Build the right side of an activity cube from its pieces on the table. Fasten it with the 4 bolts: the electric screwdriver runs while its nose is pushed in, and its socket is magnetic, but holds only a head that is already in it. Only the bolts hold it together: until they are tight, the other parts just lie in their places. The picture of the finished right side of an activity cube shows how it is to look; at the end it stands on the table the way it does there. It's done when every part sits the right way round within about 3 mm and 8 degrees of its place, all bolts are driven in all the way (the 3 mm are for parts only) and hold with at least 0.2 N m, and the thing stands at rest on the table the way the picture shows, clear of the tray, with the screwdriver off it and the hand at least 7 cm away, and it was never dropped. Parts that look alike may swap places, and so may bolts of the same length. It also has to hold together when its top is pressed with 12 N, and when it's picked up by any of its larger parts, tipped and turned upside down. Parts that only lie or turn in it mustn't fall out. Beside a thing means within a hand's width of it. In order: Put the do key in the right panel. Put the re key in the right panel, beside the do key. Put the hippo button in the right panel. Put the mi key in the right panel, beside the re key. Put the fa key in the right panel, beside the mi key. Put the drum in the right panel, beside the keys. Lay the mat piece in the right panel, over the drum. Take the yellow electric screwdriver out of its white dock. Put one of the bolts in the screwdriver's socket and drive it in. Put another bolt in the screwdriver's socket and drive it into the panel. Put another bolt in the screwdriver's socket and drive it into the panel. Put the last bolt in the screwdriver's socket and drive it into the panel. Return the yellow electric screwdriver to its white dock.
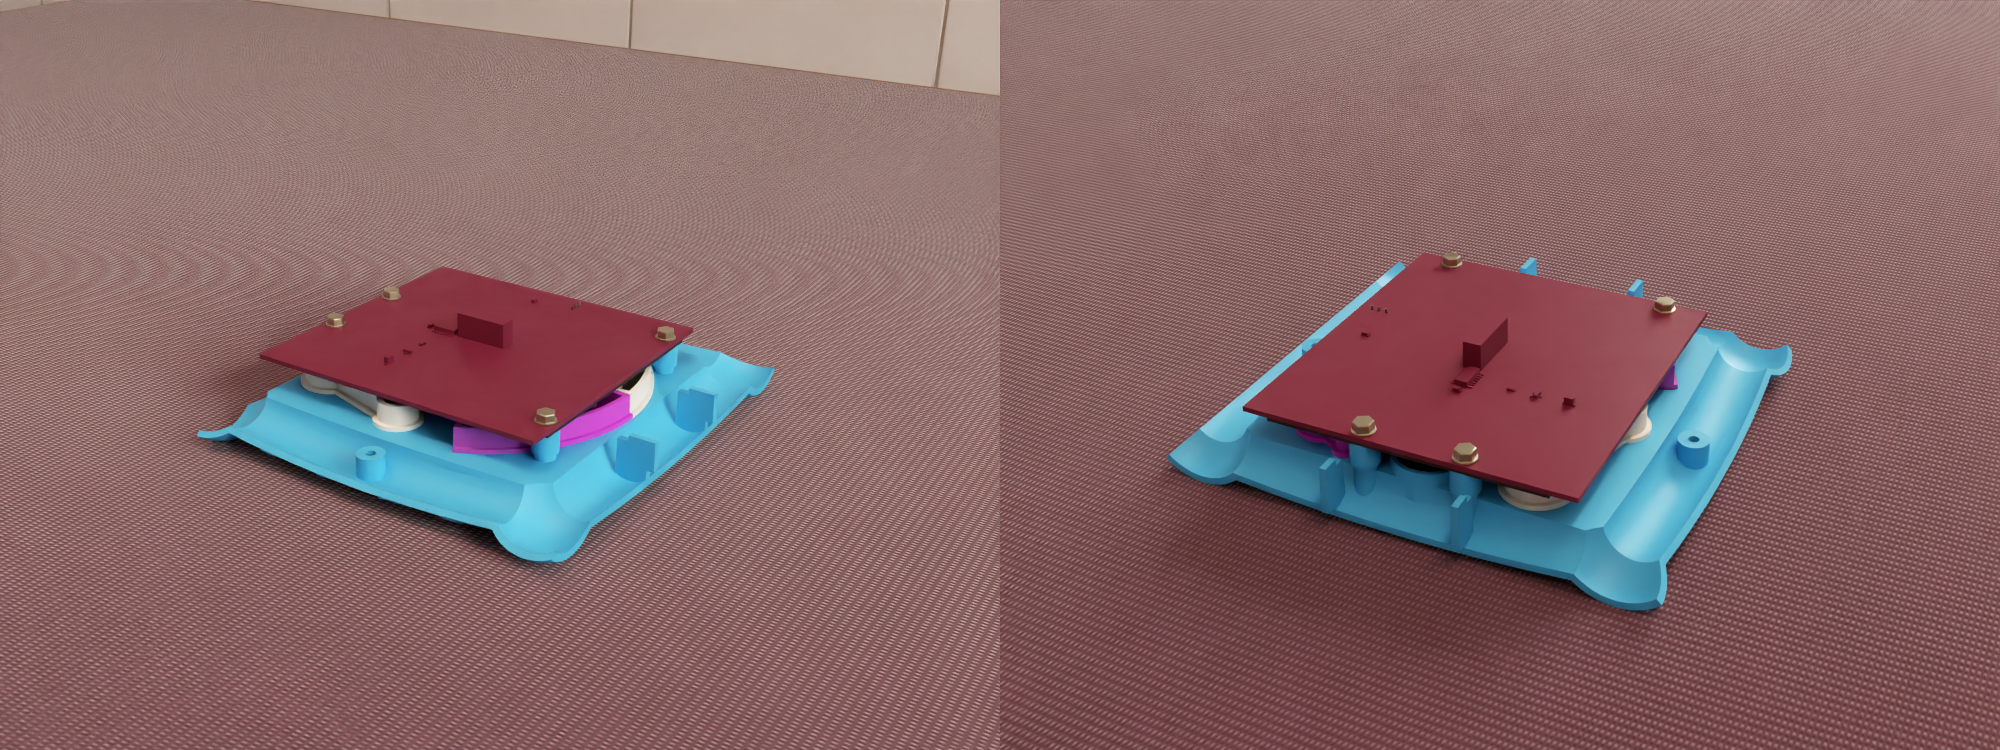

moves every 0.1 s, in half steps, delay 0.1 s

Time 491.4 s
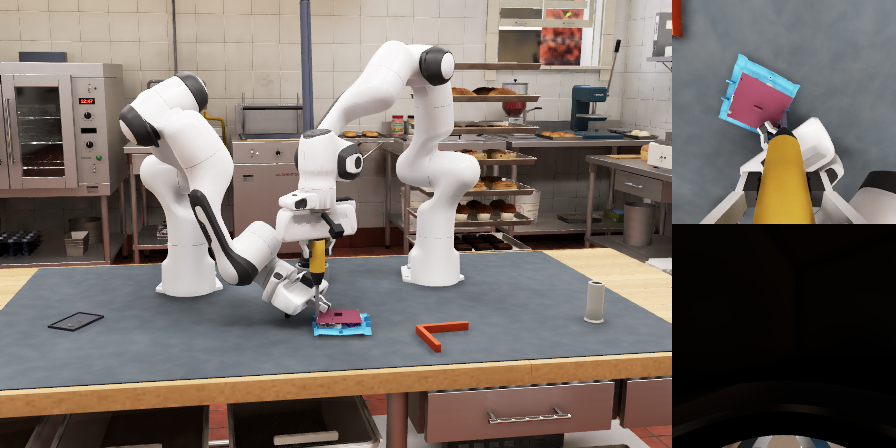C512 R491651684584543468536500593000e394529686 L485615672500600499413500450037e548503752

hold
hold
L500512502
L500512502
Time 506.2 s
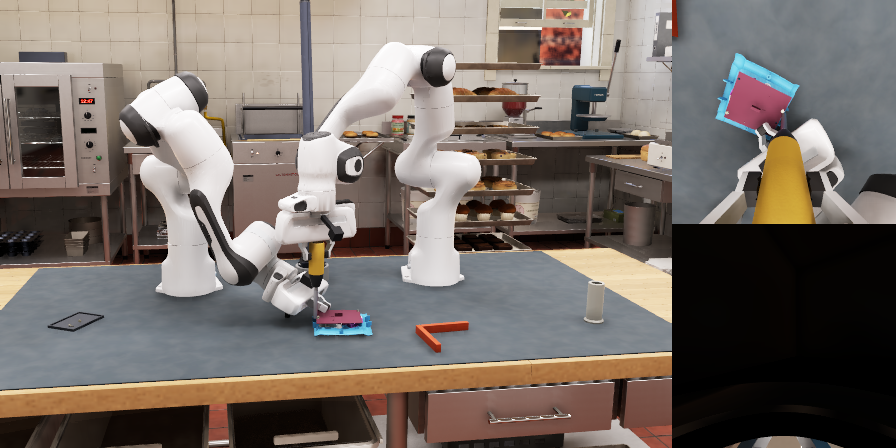C512 R491651684584543468536500593000e394529686 L485616672500600499413499450037e549503751

hold
L502516502
hold
hold
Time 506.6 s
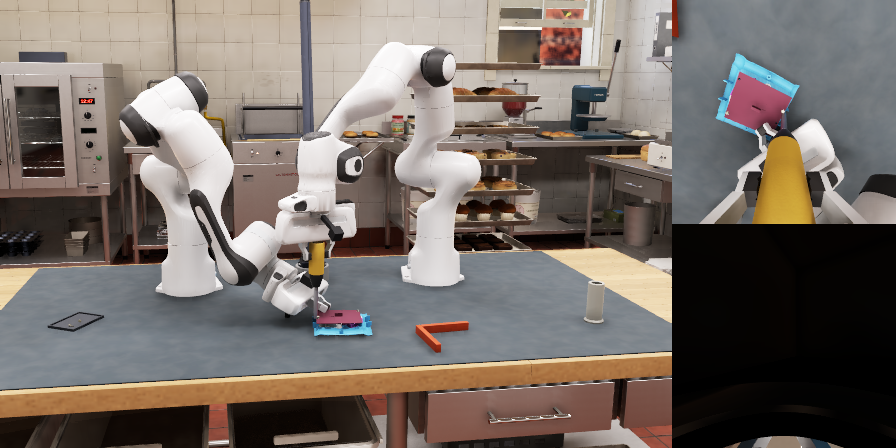C512 R491651684584543468536500593000e394529686 L485616672500600499413499450037e549503751

hold
L503518503
hold
hold
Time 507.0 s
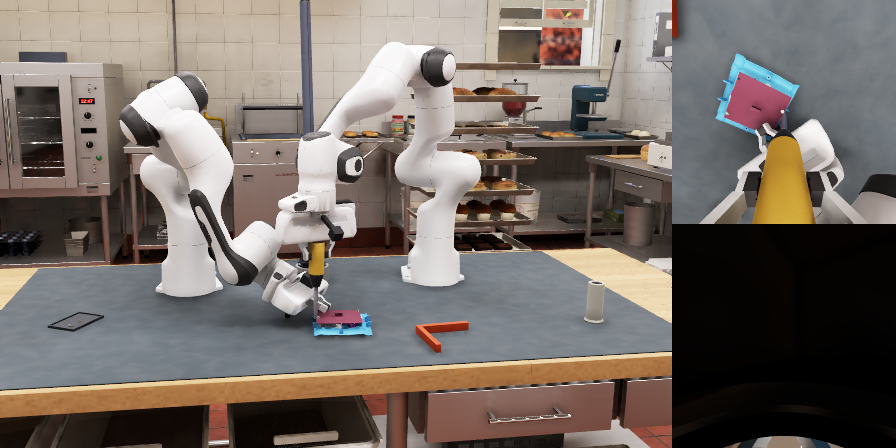C512 R491651684584543468536500593000e394529686 L485616671500600498413499450037e549503751

hold
hold
hold
hold
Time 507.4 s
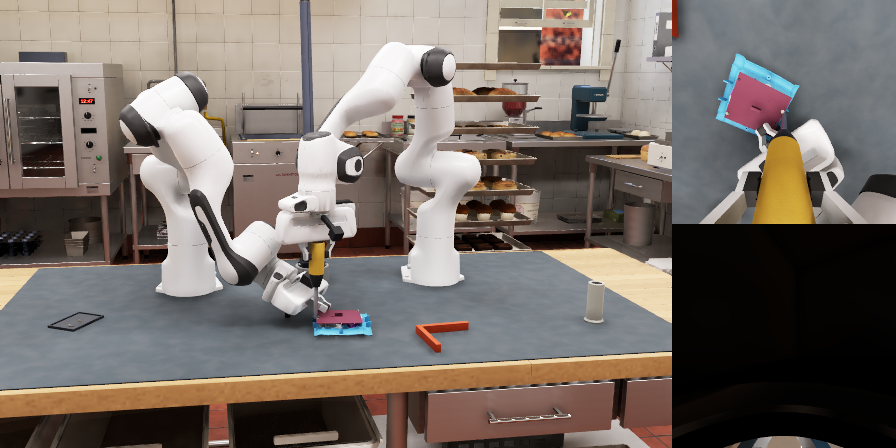C512 R491651684584543468536500593000e394529686 L485616672500600499413499450037e549503751

hold
hold
hold
hold
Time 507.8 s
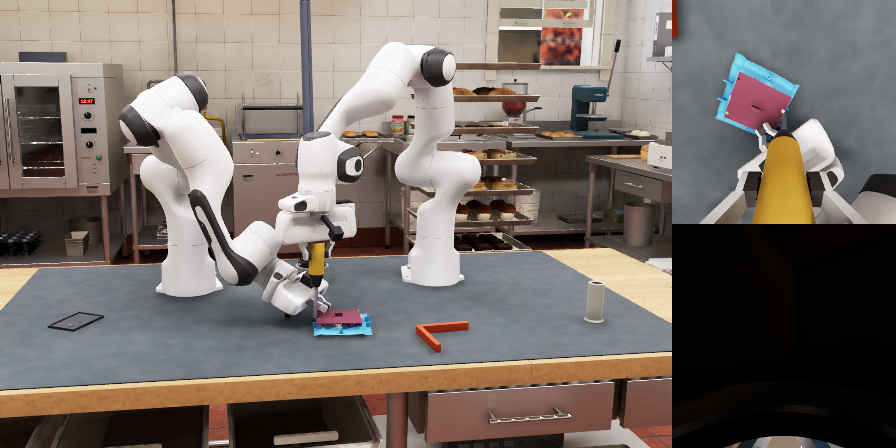C512 R491651684584543468536500593000e394529686 L485616672500600499413499450037e549503751

hold
hold
hold
hold
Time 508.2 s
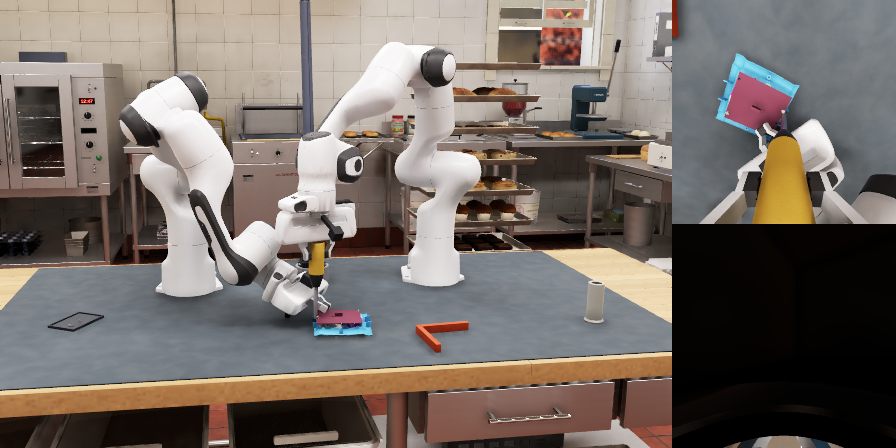C512 R491651684584543468536500593000e394529686 L485616671500600499413499450037e549503750

hold
hold
hold
hold
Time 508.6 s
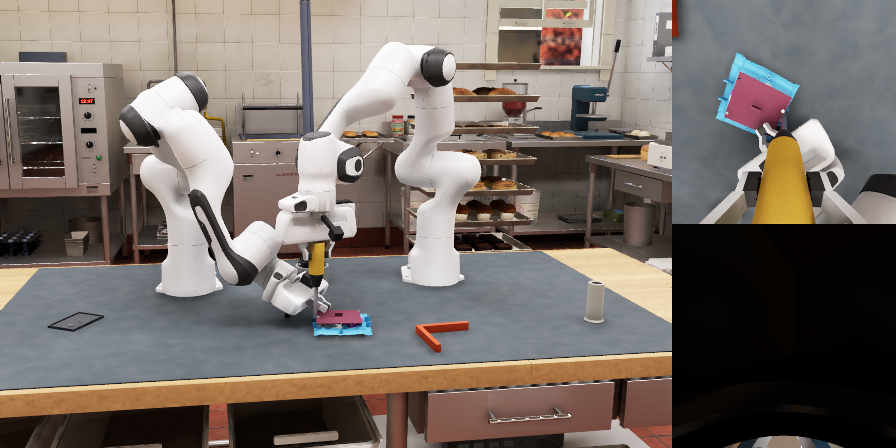C512 R491651684584543468536500593000e394529686 L485616672500600499413499450037e549503751

hold
hold
hold
hold
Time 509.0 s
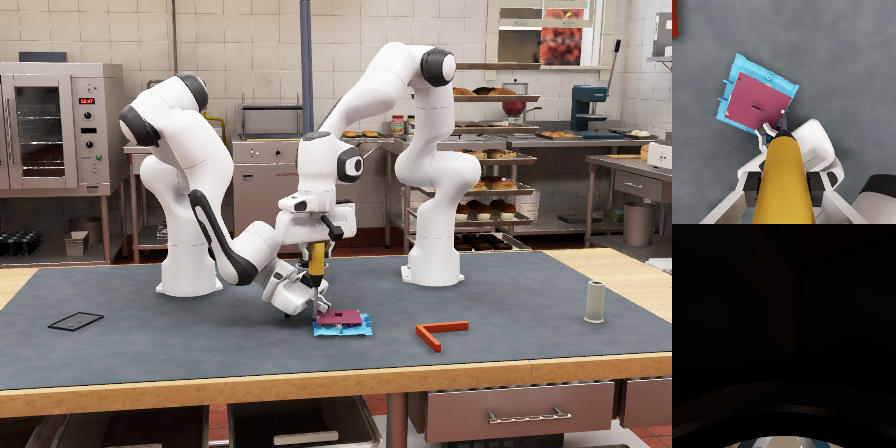C512 R491651684584543468536500593000e394529686 L485616672500600498413499450037e549503751

hold
hold
hold
L503516503
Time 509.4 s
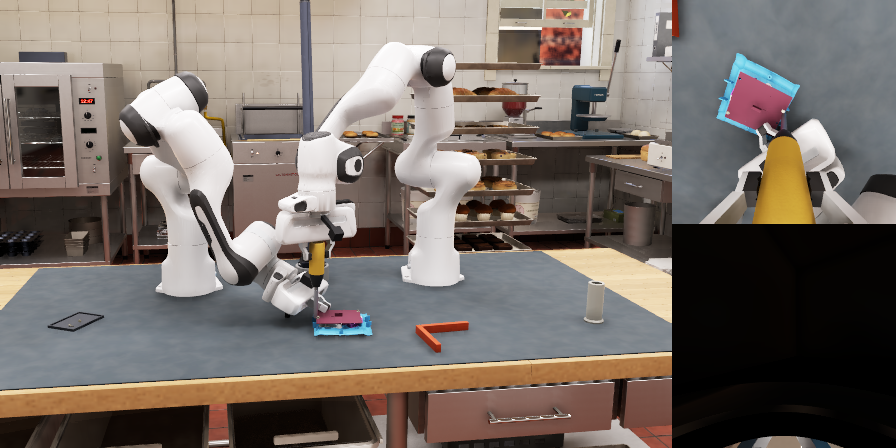C512 R491651684584543468536500593000e394529686 L485616672500600499413499450037e549503750

hold
hold
hold
hold
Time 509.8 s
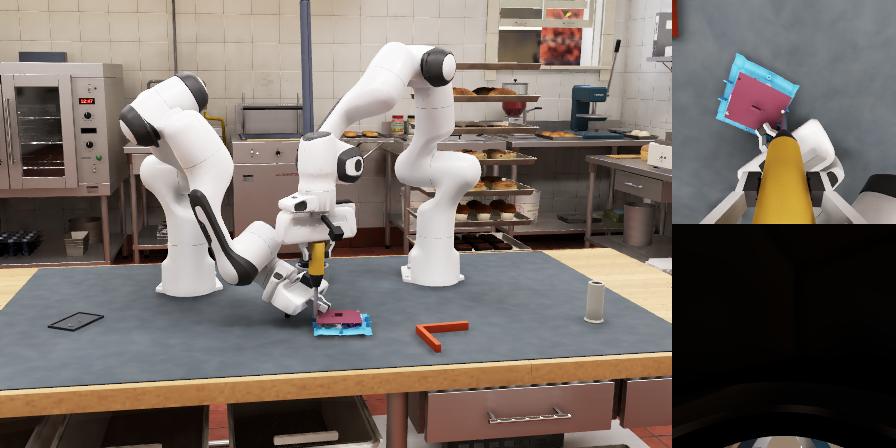C512 R491651684584543468536500593000e394529686 L485616672500600498413499450037e549503751

hold
L502518502
hold
hold
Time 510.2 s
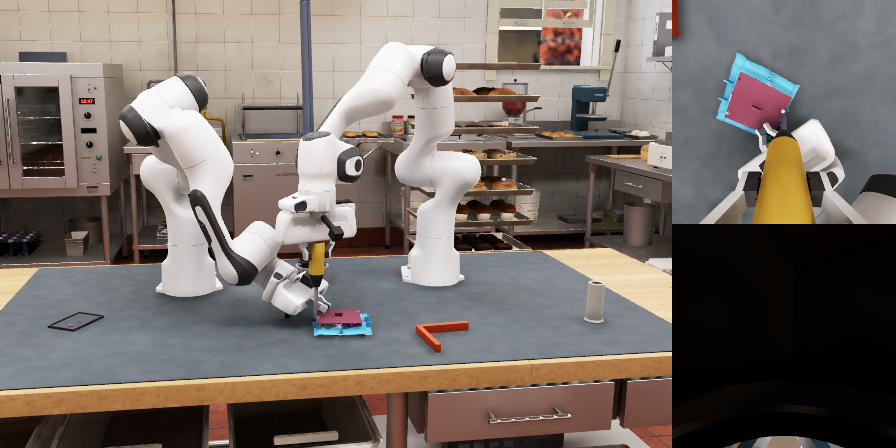C512 R491651684584543468536500593000e394529686 L485616672500600499413499450037e549503750

L503516503
hold
L503518503
hold
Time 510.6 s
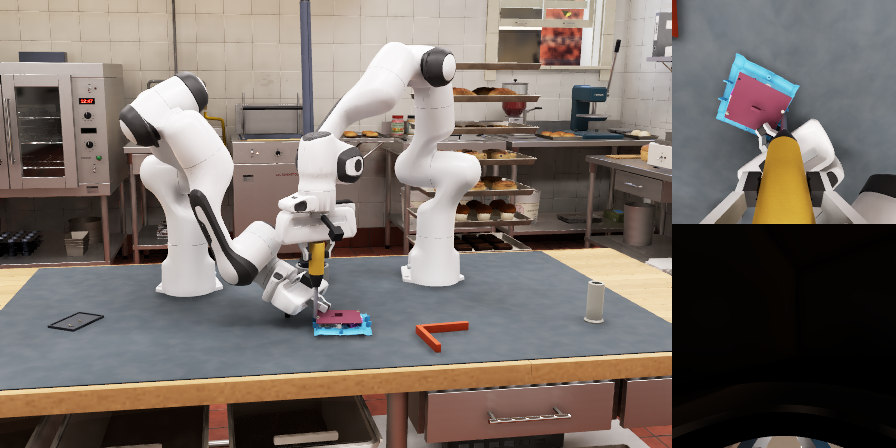C512 R491651684584543468536500593000e394529686 L485616672500600499413499450037e549503751

hold
hold
hold
hold
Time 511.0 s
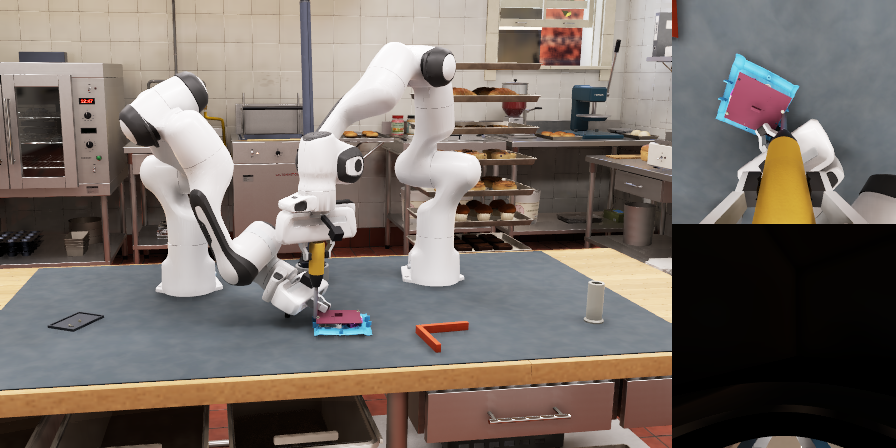C512 R491651684584543468536500593000e394529686 L485616671500600498413499450037e549503751

hold
hold
hold
hold
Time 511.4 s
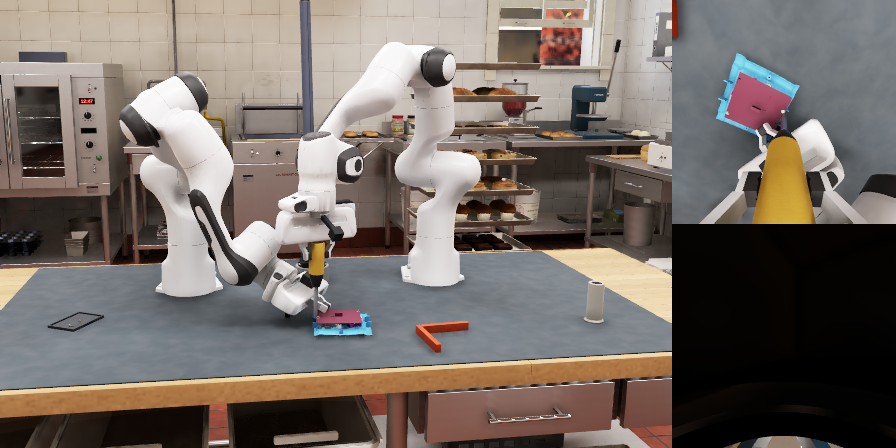C512 R491651684584543468536500593000e394529686 L485616671500600499413499450037e549503750

hold
hold
hold
hold
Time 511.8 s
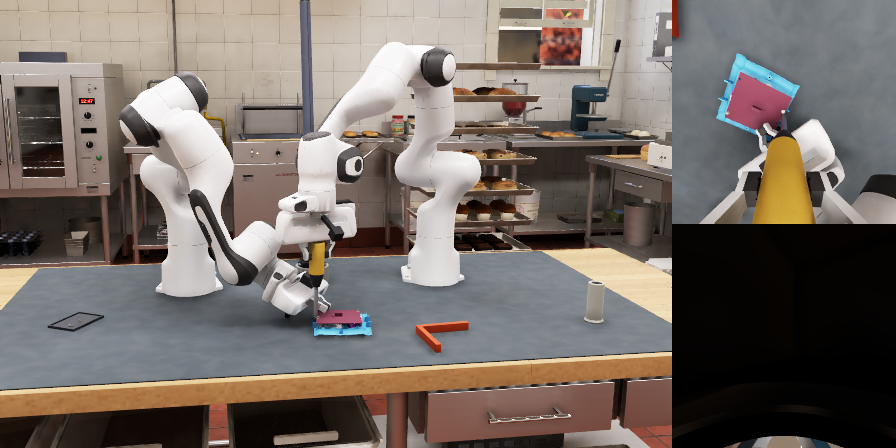C512 R491651684584543468536500593000e394529686 L485616672500600499413500450037e549503750

hold
hold
hold
hold
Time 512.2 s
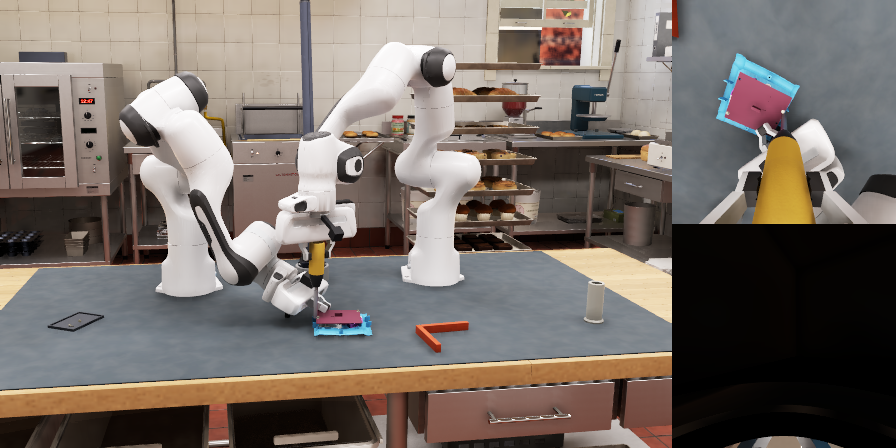C512 R491651684584543468536500593000e394529686 L485616672500600499413499450037e549503750

L503516503
hold
hold
hold
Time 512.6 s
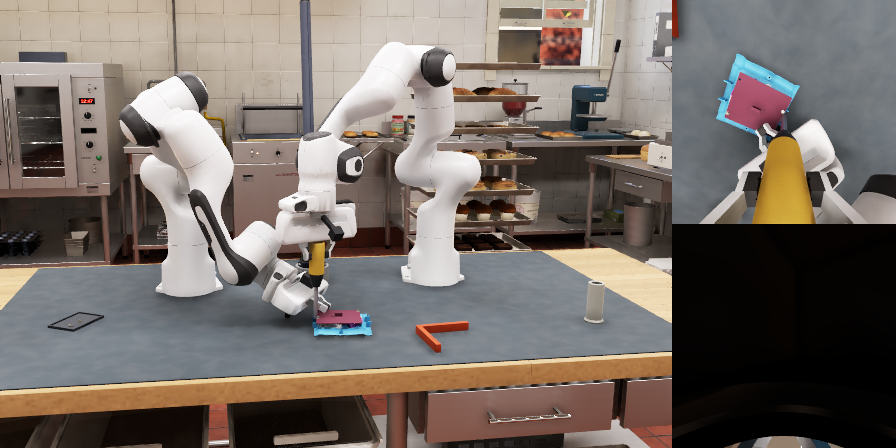C512 R491651684584543468536500593000e394529686 L485616672500600499413499450037e549503751

hold
hold
hold
hold
